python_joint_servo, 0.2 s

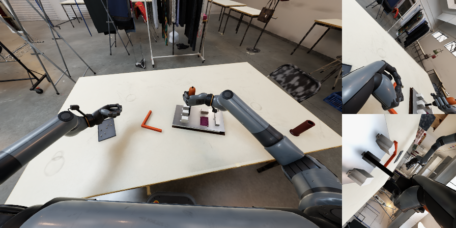R joints 27 45 -29 100 116 -36 -151, 646 -60 161, 86 50 -11, -50 86 -7, 0, tips 38 57 106, 24 37 70, 6 36 69, -12 32 65. L joints -16 70 0 116 128 -26 37, 514 273 151, 19 -98 -12, -91 -22 35, 0, tips 18 -39 107, 24 -50 108, 6 -44 65, -13 -42 58. Torso joints 610. Base. Camera 126 3 600, 64 2 -77, 4 -100 0
right.servo_j([0.469, 0.790, -0.501, 1.749, 2.018, -0.621, -2.642])
right.gripper.move(0.000)
right.move_thumb(0.038, 0.057, 0.106)
right.move_index(0.024, 0.037, 0.070)
right.move_middle(0.006, 0.036, 0.069)
right.move_ring(-0.012, 0.032, 0.065)
left.servo_j([-0.280, 1.230, -0.002, 2.019, 2.226, -0.448, 0.639])
left.gripper.move(0.000)
left.move_thumb(0.018, -0.039, 0.107)
left.move_index(0.024, -0.050, 0.108)
left.move_middle(0.006, -0.044, 0.065)
left.move_ring(-0.013, -0.042, 0.058)
torso.move(0.610)
base.move(0.000, 0.000, 0.000)

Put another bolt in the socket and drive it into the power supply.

right.servo_j([0.456, 0.771, -0.491, 1.735, 2.027, -0.626, -2.676])
right.move_thumb(0.037, 0.060, 0.104)
right.move_index(0.024, 0.047, 0.056)
right.move_middle(0.007, 0.046, 0.058)
right.move_ring(-0.012, 0.043, 0.052)
left.servo_j([-0.312, 0.982, -0.037, 2.072, 2.225, -0.304, 0.539])
left.move_thumb(0.019, -0.042, 0.106)
left.move_index(0.024, -0.047, 0.106)
